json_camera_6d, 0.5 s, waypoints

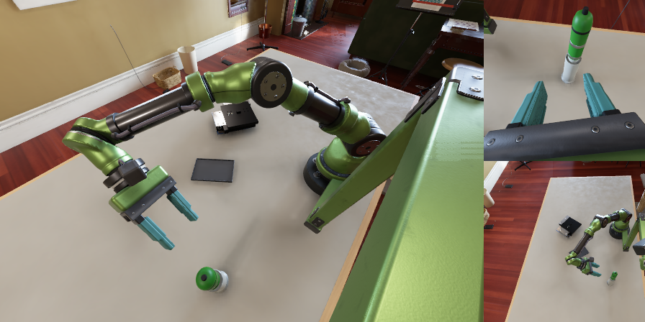R -123 133 339, 58 78 23, -48 56 -67, 56. Camera 537, 0 -59 -81
{"arm": {"position": [-0.123, 0.133, 0.339], "rotation": [0.653, -0.281, -0.704, -0.484, 0.559, -0.673], "gripper": 0.056}}

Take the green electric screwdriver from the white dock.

{"arm": {"position": [-0.092, 0.176, 0.304], "rotation": [0.427, -0.214, -0.879, -0.638, 0.617, -0.460], "gripper": 0.056}}
